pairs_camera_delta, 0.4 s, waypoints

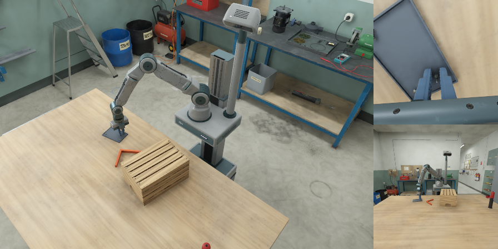R -440 60 1878, -2 73 68, 80 -40 45, 13. Base. Camera 1351, 2 -73 -68

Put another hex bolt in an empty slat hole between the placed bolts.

position x=-1 y=+2 z=+3 rotation rx=+0.2 ry=-0.1 rz=+0.1
